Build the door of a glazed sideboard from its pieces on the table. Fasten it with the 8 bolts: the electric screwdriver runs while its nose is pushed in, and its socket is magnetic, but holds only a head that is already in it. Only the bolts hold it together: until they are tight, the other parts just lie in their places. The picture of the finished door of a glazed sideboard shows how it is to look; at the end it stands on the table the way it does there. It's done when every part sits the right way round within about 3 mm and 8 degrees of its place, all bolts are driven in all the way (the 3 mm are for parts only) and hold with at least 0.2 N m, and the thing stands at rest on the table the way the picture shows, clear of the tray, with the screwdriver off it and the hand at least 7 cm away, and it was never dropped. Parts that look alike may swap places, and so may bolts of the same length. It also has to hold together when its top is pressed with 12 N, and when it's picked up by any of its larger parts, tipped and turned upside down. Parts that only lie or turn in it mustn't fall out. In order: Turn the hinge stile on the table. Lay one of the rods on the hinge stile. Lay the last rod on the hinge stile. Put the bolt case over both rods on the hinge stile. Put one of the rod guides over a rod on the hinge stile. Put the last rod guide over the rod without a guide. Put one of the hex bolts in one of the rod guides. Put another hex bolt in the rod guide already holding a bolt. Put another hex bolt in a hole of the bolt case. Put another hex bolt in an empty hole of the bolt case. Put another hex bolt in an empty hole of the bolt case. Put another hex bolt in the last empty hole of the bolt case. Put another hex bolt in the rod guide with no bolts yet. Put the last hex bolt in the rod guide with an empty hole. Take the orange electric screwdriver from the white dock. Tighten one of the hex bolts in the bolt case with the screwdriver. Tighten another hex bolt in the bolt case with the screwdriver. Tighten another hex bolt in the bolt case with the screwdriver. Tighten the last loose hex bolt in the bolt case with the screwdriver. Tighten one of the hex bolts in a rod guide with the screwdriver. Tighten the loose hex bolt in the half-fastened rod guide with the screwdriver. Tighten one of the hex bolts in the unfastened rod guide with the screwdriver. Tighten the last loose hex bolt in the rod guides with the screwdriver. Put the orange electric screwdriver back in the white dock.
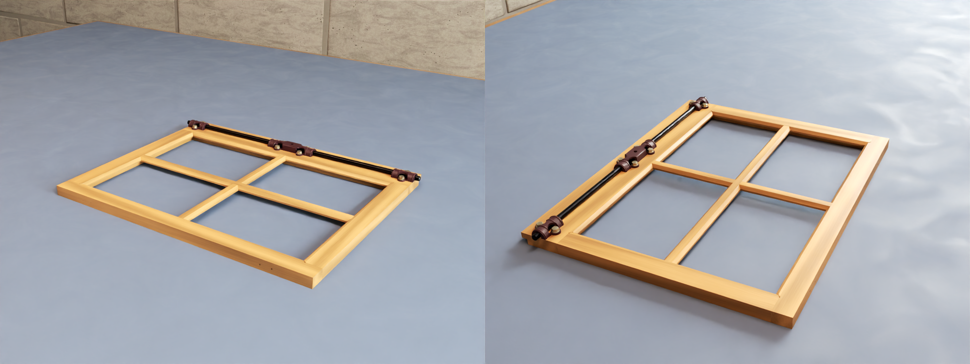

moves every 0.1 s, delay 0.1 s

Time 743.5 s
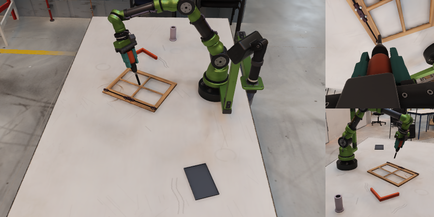C544 R459712551524594476569501572037e521642556

R490490551505513504500
R492491551505514504500
R497491552505515504500
R500490552505515504500
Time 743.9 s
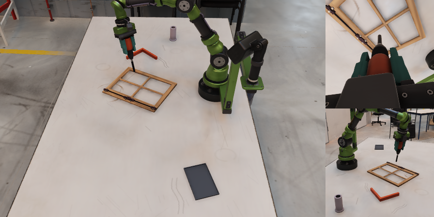C544 R455708573513597479583501556037e521642561

R501491552506515503500
R502493551506515502500
R505494549505515502500
R509495548505516502500
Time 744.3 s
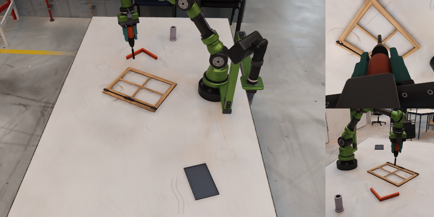C544 R457705596505599485594500535037e522642567

R511496550505516502500
R513496552505516501500
R516499550505516501500
R518502548504516501500
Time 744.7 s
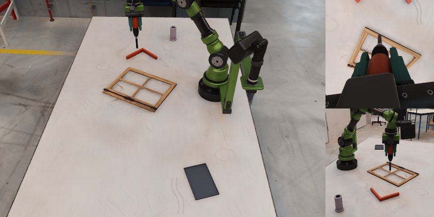C544 R462704618500600492599501511038e522644573

R520501547504516500500
R522499547504515500500
R524499545503514500500
R526499544502514500500
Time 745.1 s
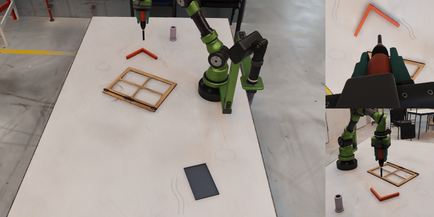C544 R472705638499600497599501489037e522646580

R529500543502514499500
R531501543502513499500
R533502543502512500500
R534502543501512500500
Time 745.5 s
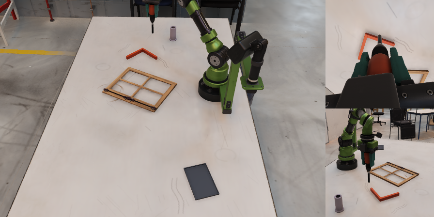C544 R485705657499600499595501469037e524650589

R533502540501511500500
R532504536501510499500
R534504533501509499500
R536503531501508500500
